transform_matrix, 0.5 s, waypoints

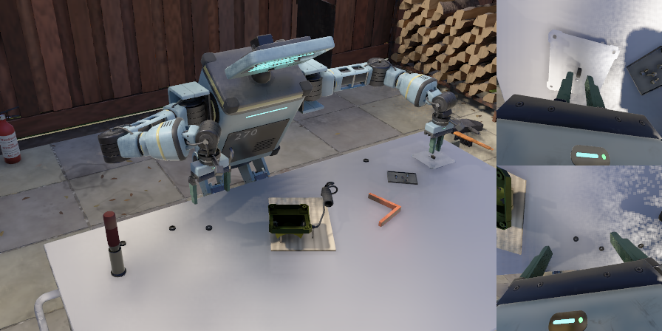R 397 -330 202, -1 0 -100, 13 -99 0, 110. L 369 680 73, 0 0 -100, 1 -100 0, 24. Base. Camera 1717 -903 1170, -75 40 -52, 48 88 0
right matrix: 0.991 0.135 -0.005 0.397 0.135 -0.991 -0.003 -0.330 -0.006 0.002 -1.000 0.202; gripper: 0.110
left matrix: 1.000 0.011 0.000 0.369 0.011 -1.000 0.000 0.680 0.000 0.000 -1.000 0.073; gripper: 0.024
base: 0.000 0.000 0.000

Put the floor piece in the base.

right matrix: 0.991 0.135 -0.006 0.398 0.135 -0.991 -0.003 -0.330 -0.006 0.002 -1.000 0.202
left matrix: 1.000 0.011 0.001 0.369 0.011 -1.000 0.001 0.681 0.001 -0.001 -1.000 0.045
base: -0.001 0.000 0.000
